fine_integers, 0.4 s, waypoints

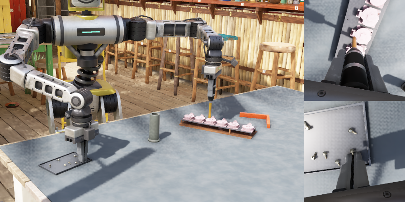R 514 -137 15, 0 0 -100, -51 86 0, 2. L 350 450 153, 0 1 -100, 70 -71 0, 30. Base. Camera 1734 -404 589, -88 37 -29, 38 92 2
51364,-13735,1522,-8301,30265,14,167,34955,44980,15256,-29014,-11895,-30,3007,0,0,0

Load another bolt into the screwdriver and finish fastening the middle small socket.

51415,-13696,1503,-8303,30262,5,0,35020,45058,14972,-29034,-11884,-37,0,-16,-1,-3
